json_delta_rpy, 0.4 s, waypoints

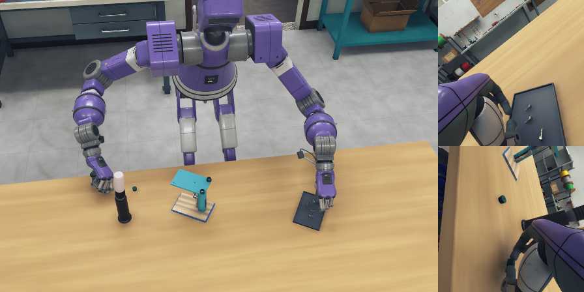R 394 -466 7, 38 -34 -86, 70 72 3, 4, tips 18 33 106, 19 60 107, 6 45 63, -10 43 56. L 590 304 27, 16 -2 -99, -98 11 -16, 2, tips 18 -34 106, 19 -59 108, 7 -44 74, -10 -40 66. Base. Camera 1502 -246 1362, -68 13 -72, 17 99 3

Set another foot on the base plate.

{"right": {"position": {"x": -2.3, "y": 3.5, "z": -1.4}, "rotation": {"roll": 18.1, "pitch": 16.9, "yaw": 2.7}, "grip": 0.00, "thumb": {"thumb_x": 0.4, "thumb_y": 2.6, "thumb_z": -1.5}, "index": {"index_x": 0.4, "index_y": -4.2, "index_z": -1.8}, "middle": {"middle_x": 0.0, "middle_y": -0.3, "middle_z": 0.6}, "ring": {"ring_x": 0.0, "ring_y": 0.1, "ring_z": 0.0}}, "left": {"position": {"x": 0.2, "y": -0.3, "z": 0.2}, "rotation": {"roll": -0.1, "pitch": 0.0, "yaw": -0.1}, "thumb": {"thumb_x": -0.2, "thumb_y": -0.6, "thumb_z": 0.5}, "index": {"index_x": 0.0, "index_y": -0.2, "index_z": 0.1}, "middle": {"middle_x": 0.0, "middle_y": 0.0, "middle_z": 0.1}, "ring": {"ring_x": 0.0, "ring_y": 0.0, "ring_z": 0.1}}, "base": {"forward": 0.1, "left": -0.2, "turn_left": 0.0}}
